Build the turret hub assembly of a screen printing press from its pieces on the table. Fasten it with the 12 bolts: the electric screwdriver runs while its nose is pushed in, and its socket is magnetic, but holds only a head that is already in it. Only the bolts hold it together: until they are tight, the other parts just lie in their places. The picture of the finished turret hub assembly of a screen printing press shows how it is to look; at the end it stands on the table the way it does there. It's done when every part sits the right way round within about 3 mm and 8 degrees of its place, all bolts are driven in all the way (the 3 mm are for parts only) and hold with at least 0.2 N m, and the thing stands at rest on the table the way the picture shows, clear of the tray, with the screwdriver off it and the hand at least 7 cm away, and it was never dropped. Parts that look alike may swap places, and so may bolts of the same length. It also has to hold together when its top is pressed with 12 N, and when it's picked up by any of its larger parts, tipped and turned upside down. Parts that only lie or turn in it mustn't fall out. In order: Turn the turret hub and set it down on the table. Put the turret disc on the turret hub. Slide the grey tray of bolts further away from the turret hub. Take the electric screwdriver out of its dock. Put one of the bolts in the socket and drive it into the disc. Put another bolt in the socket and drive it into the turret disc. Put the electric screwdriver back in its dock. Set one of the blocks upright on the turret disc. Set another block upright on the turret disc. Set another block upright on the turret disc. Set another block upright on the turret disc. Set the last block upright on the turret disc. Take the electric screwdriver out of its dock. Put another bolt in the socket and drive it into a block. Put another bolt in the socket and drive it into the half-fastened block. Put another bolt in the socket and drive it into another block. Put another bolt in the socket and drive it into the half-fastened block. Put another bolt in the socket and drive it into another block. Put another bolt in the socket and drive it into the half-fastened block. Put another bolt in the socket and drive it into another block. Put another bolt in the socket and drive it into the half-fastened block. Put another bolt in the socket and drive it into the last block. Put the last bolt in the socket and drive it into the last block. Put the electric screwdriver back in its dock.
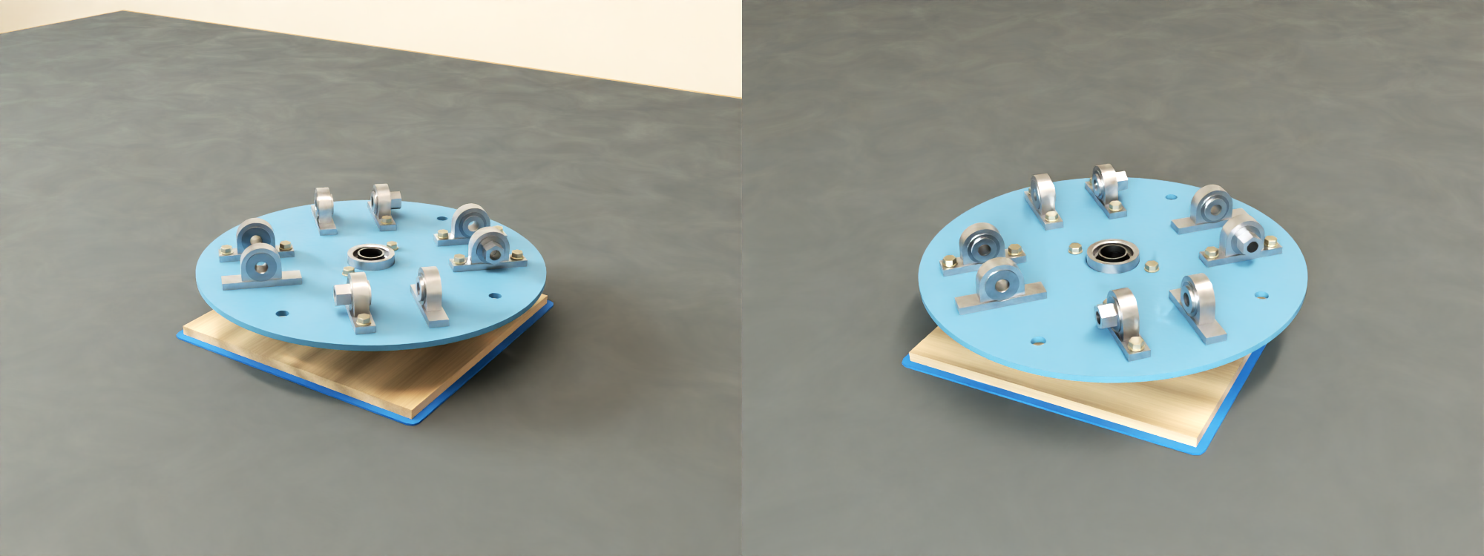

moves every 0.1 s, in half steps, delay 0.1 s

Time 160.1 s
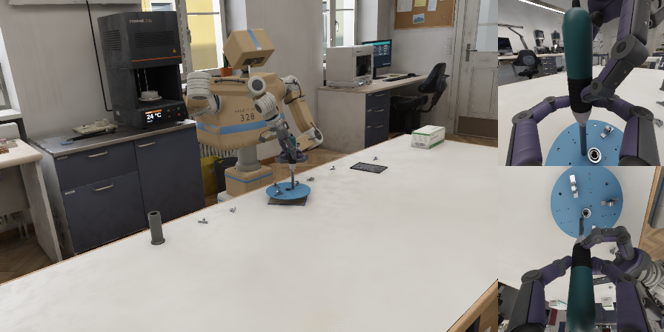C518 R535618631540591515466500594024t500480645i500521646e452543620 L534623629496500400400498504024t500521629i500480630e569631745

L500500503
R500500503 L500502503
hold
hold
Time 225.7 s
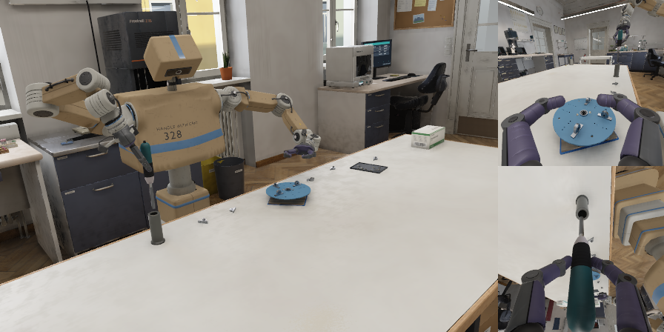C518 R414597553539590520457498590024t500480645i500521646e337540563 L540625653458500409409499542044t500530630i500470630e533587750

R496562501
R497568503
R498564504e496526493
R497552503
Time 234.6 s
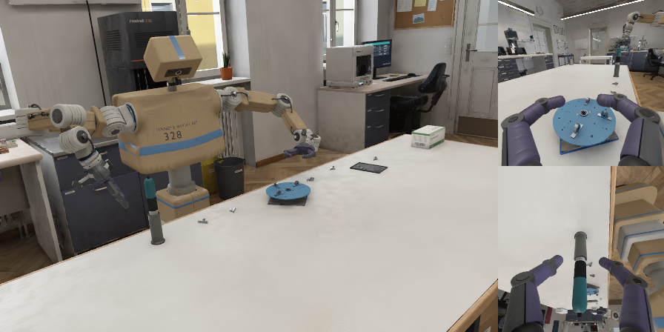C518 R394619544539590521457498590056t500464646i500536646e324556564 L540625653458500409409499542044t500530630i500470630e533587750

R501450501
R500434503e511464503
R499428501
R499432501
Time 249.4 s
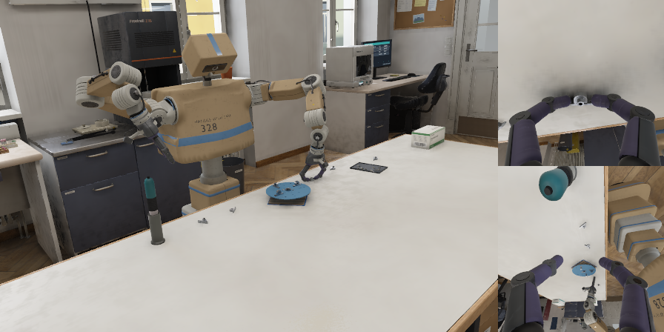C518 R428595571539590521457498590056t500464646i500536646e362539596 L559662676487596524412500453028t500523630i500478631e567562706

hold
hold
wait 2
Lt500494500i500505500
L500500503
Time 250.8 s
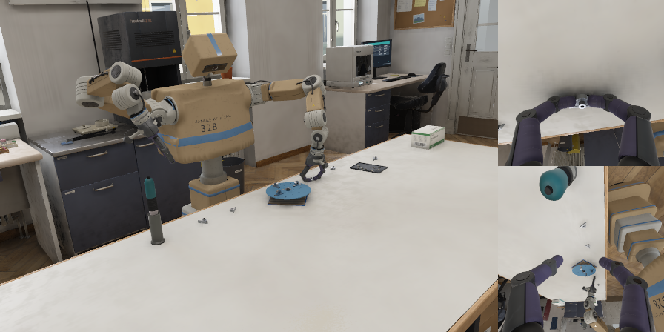C518 R428595571539590521457498590056t500464646i500536646e362539596 L559663676487596524412500453015t500517629i500486629e567563706

hold
hold
Li500515492
L500500503
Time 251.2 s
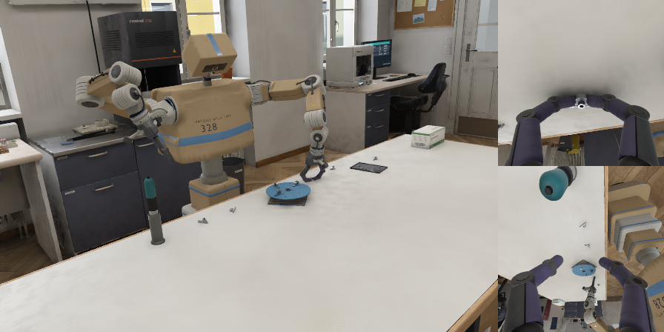C518 R428595571539590521457498590056t500464646i500536646e362539596 L559663676487596524412500453014t500516629i500485630e567563706

hold
L500488503
L500466503
L499454501500484500500
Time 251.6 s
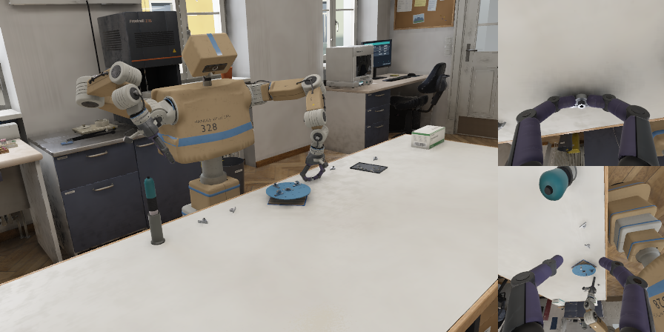C518 R428595571539590521457498590056t500464646i500536646e362539596 L559661676487596524412500453014t500516629i500485630e567562706

L500456503500456500500
L501470504501434499500
L500486506503422500500
L498498504504420502500
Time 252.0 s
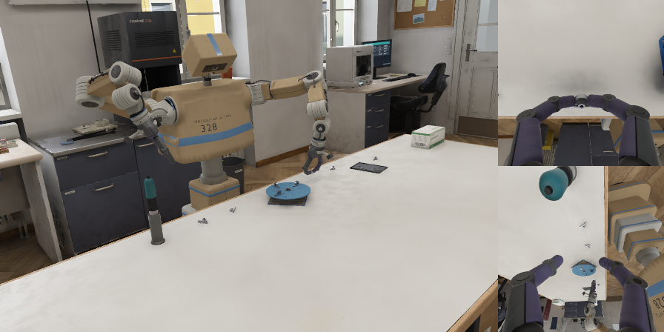C518 R428595572539590521457498590056t500464646i500536646e362539596 L560654676480596518433501425014t500516629i500485630e570559711

L501500504504418502500
L501500504506418503500
L500500503508420506500
L500500503511420509500
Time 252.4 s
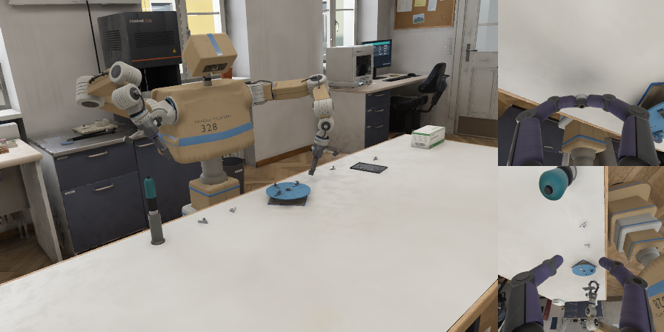C518 R428595572539590521457498590056t500464646i500536646e362539596 L560654676470595507488504401014t500516629i500485630e574563721

L500500503511420512500
L498500504512420513500
L498498504516422515500
L500498503519424518500
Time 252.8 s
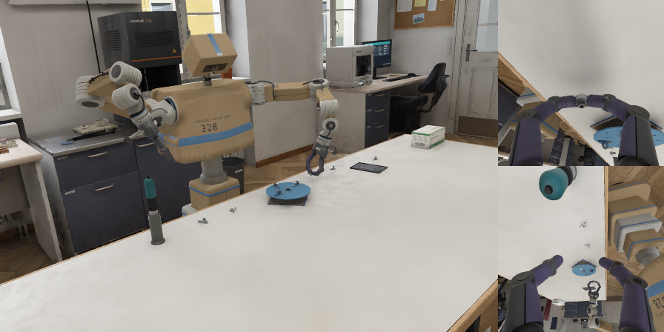C518 R428595572539590521457498590056t500464646i500536646e362539596 L560654677461592495546515412014t500516629i500485630e576569729

L500500503519424521500
L500500503520424522500
L501498504520426522500
L500498503516442518500
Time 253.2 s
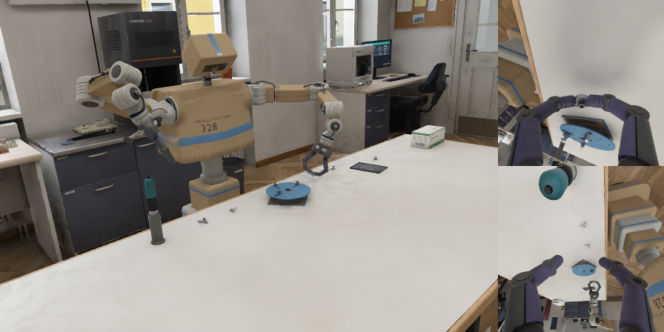C518 R428595572539590521457498590056t500464646i500536646e362539596 L560655677453587484581536454014t500516629i500485630e577574736

L500498503507474510500
L499498501
hold
L499498501500500500500
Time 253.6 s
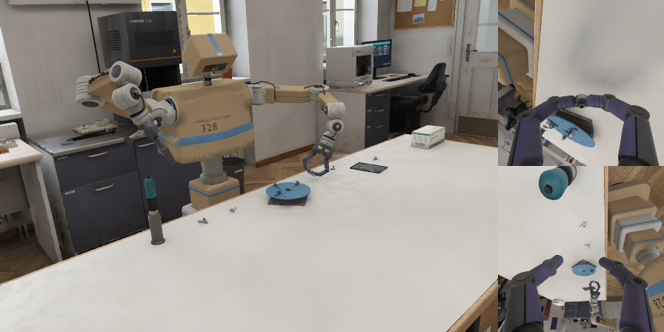C518 R428595572539590521457498590056t500464646i500536646e362539596 L560655677451585480586543472014t500516629i500485630e577576740

hold
L497498503505484506500
L497498503518456516500
L497500503526436528500
L499500501527432532500
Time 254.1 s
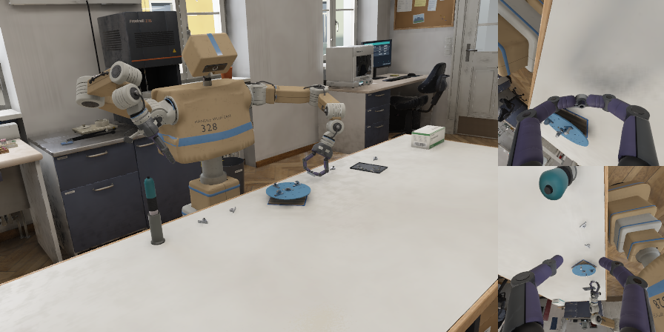C518 R428595572539590521457498590056t500464646i500536646e362539596 L559655677449583477586549488014t500516629i500485630e577578742

L500500503530432535500
L500500503530432535500
L499500501531434537500e496516520
L500500503532438541500
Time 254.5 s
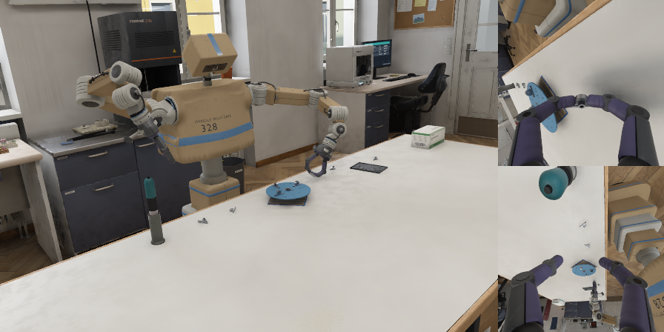C518 R428595572539590521457498590056t500464646i500536646e362539596 L559655677443575467563566541014t500516629i500486630e577582747

L500500503535440544500
L498500504535442544500
L497500503534442545500i500515491
L497500503536444548500
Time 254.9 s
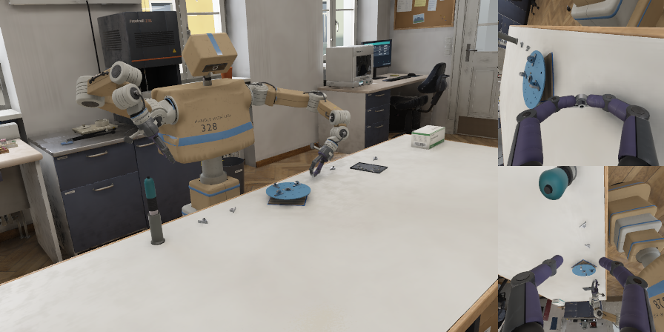C518 R428595572539590521457498590056t500464646i500536646e362539596 L558655677438566458515563576014t500516629i500486630e576586750

L497500503536448548500
L499500501535454547500
L497500503532460544500
L497500503530466541500
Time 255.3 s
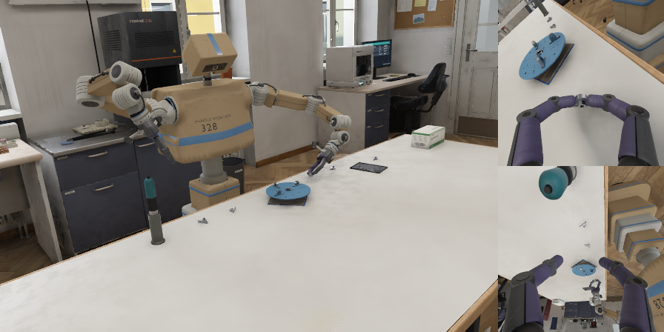C518 R428594572539590521457498590056t500464646i500536646e362539596 L558655677434555450464536586014t500516629i500486630e574591753

L499500501523472533500
L499500501519476526500
L497498503515482519500
L497496503509488513500
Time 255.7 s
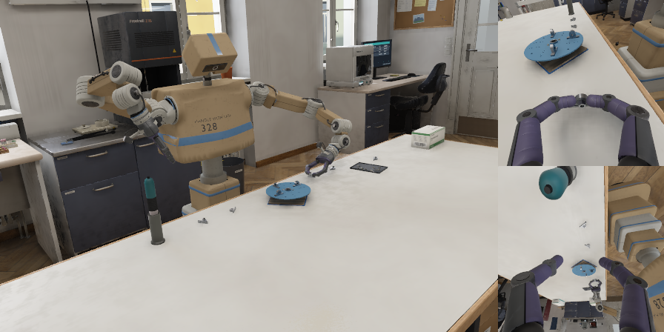C518 R428595572539590521457498590056t500464646i500536646e362539596 L558655677432548444440507579014t500516629i500486630e573595754

L497498500504492507500
hold
hold
L500496503500500500500
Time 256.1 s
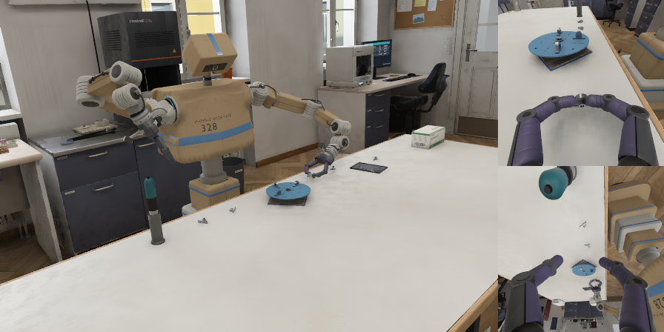C518 R428594572539590521457498590056t500464646i500536646e362539596 L558655677433546442435500576014t500516629i500486630e572596755

hold
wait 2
Lt500493496
L499502501t500494497i500512493
L499508501t500495498i500511494
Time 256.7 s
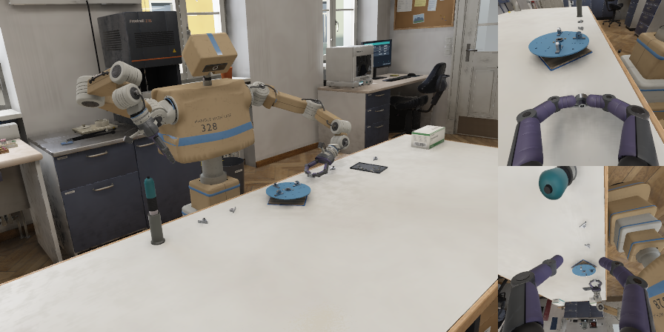C518 R428595572539590521457498590056t500464646i500536646e362539596 L558655677433546442435500576014t500516629i500486630e572596755

L499510501t500496498i500510495
L499508501i500509495
L499508501i500507496
L499508501t500496498i500506497
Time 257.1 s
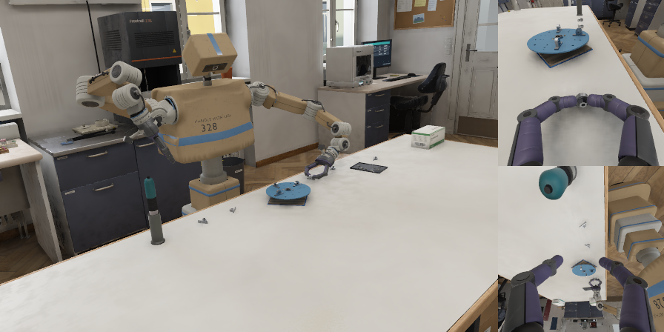C518 R428595572539590521457498590056t500464646i500536646e362539596 L558658677433546442435500576013t500517630i500487630e572597754

L500508503
L501506504
L501504504i500506497
hold
